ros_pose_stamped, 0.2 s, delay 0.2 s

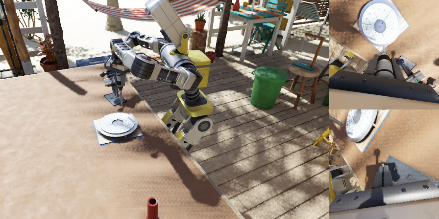R 382 -167 51, -7 66 -75, 82 -39 -42, 2. L 374 25 238, -1 0 -100, 62 -79 -1, 33. Base. Camera 498 1232 873, -25 -79 -55, -96 28 4
right_pose: {position: {x: 0.3823, y: -0.1672, z: 0.0512}, orientation: {x: -0.824, y: -0.444, z: -0.135, w: 0.325}}
right_gripper: {position: 0.0016}
left_pose: {position: {x: 0.3736, y: 0.0250, z: 0.2384}, orientation: {x: -0.945, y: -0.327, z: 0.002, w: 0.003}}
left_gripper: {position: 0.0332}
base: {forward: 0.0000, left: 0.0000, turn_left: 0.000}

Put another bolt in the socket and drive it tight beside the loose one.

right_pose: {position: {x: 0.3832, y: -0.1015, z: 0.0693}, orientation: {x: -0.624, y: -0.548, z: -0.316, w: 0.459}}
right_gripper: {position: 0.0004}
left_pose: {position: {x: 0.3803, y: -0.0115, z: 0.2445}, orientation: {x: -0.945, y: -0.327, z: 0.001, w: 0.001}}
left_gripper: {position: 0.0232}
base: {forward: -0.0001, left: 0.0000, turn_left: 0.000}
